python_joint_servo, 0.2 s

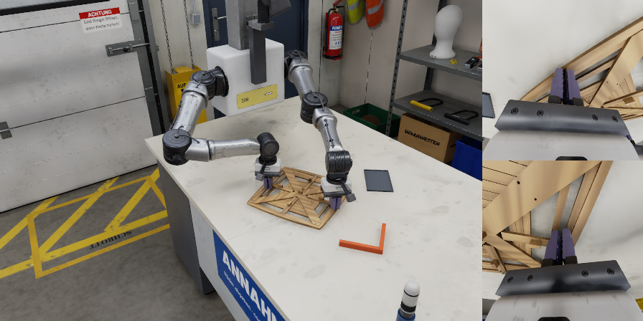R joints 71 44 -90 118 -108 85 -67, 429 -170 27, -1 0 -100, -63 -78 1, 5. L joints 79 -19 -92 10 86 -80 5, 671 -47 28, 0 0 -100, -42 -91 0, 5. Torso joints 233. Base. Camera 1524 -851 896, -77 40 -51, 49 87 -6
right.servo_j([1.244, 0.774, -1.565, 2.060, -1.880, 1.491, -1.164])
right.gripper.move(0.005)
left.servo_j([1.371, -0.329, -1.605, 0.177, 1.508, -1.389, 0.087])
left.gripper.move(0.005)
torso.move(0.233)
base.move(0.000, 0.000, 0.000)

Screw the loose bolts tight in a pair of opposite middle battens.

right.gripper.move(0.006)
left.gripper.move(0.006)
